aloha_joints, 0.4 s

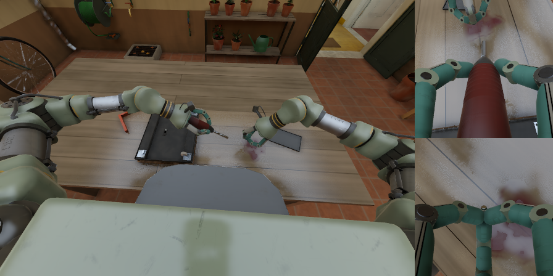R joints 58 51 -73 109 -115 76 -66, 444 -155 816, 0 50 -87, 10 -86 -49, 0, tips 0 -8 131, 7 4 131, -7 4 130. L joints 73 49 -89 116 -84 40 -123, 424 31 916, 0 -82 -57, -96 -16 24, 25, tips 0 22 145, 15 -12 144, -18 -7 144. Torso joints 343. Base. Camera 95 4 1363, 53 4 -85, 7 -100 0
[1.268, 0.850, -1.562, 2.032, -1.469, 0.701, -2.153, 0.17, 0.000, 0.022, 0.145, 0.015, -0.012, 0.144, -0.018, -0.007, 0.144, 1.013, 0.895, -1.270, 1.907, -1.999, 1.325, -1.157, 0.00, 0.000, -0.008, 0.131, 0.007, 0.004, 0.131, -0.007, 0.004, 0.130, 0.343, 0.000, 0.000, 0.000]

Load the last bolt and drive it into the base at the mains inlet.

[1.271, 0.850, -1.564, 2.035, -1.473, 0.699, -2.147, 0.07, 0.001, 0.000, 0.134, -0.009, 0.010, 0.124, 0.007, 0.003, 0.129, 0.986, 0.869, -1.288, 1.961, -1.929, 1.158, -1.705, 0.00, 0.000, -0.007, 0.130, 0.004, 0.003, 0.129, -0.005, 0.003, 0.130, 0.343, 0.000, 0.000, 0.000]
